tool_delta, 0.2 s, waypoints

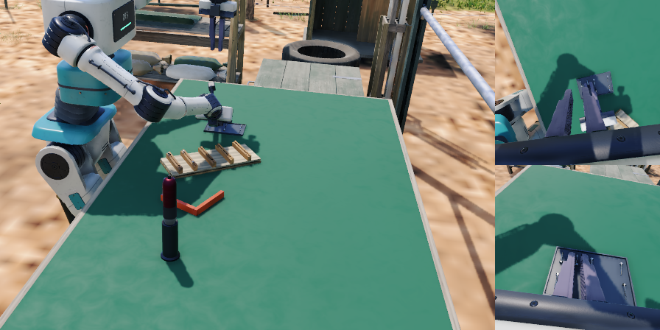R -62 818 1864, 9 59 80, 99 0 -11, 11. L -82 552 1941, 0 100 0, 97 0 -22, 18. Base. Camera 1598, 3 47 88, 100 -6 0

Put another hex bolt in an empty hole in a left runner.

R499500501499500500489 L500500500 B500500500
